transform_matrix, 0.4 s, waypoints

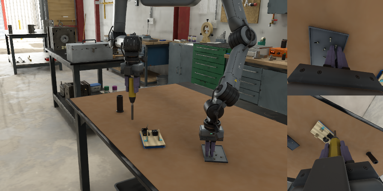R 311 -80 256, 0 0 -100, -12 -99 0, 32. L 338 293 16, -7 -2 -100, 27 -96 0, 9. Base. Camera 1417 395 594, -89 -34 -29, -36 93 1
right matrix: 0.993 -0.118 -0.003 0.311 -0.118 -0.993 -0.001 -0.080 -0.003 0.002 -1.000 0.256; gripper: 0.032
left matrix: 0.960 0.271 -0.069 0.338 0.270 -0.963 -0.019 0.293 -0.071 -0.001 -0.997 0.016; gripper: 0.009
base: 0.000 0.000 0.000

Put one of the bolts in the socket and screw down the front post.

right matrix: 0.993 -0.118 -0.003 0.311 -0.118 -0.993 -0.001 -0.081 -0.003 0.001 -1.000 0.257; gripper: 0.000
left matrix: 0.960 0.272 -0.069 0.338 0.271 -0.962 -0.017 0.293 -0.071 -0.002 -0.997 0.015; gripper: 0.000
